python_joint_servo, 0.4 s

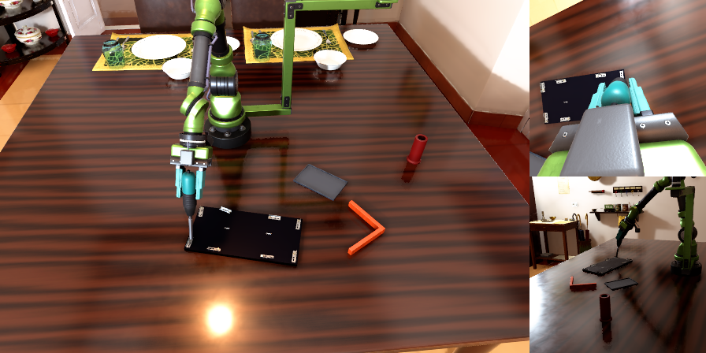R joints 8 8 -4 123 -6 16 -1, 441 -96 160, 57 -14 -81, -22 -97 1, 40. Camera 1111 41 865, -71 6 -70, 9 100 0
arm.servo_j([0.133, 0.143, -0.078, 2.139, -0.100, 0.277, -0.023])
arm.gripper.move(0.040)

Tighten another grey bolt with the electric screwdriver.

arm.servo_j([0.133, 0.143, -0.078, 2.141, -0.099, 0.274, -0.023])
arm.gripper.move(0.030)
